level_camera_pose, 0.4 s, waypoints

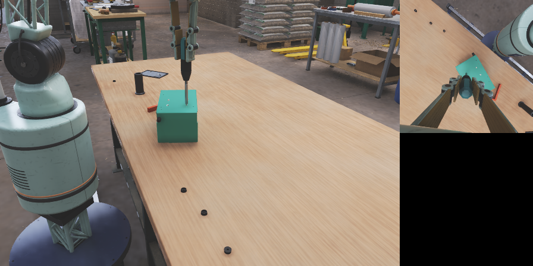R -48 234 1003, 0 100 0, -80 0 60, 34. Base. Camera 538, 0 46 89, 100 0 0
R488558501500600500420500560034 B500500500

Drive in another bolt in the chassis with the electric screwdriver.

R488560501500600500420500560020
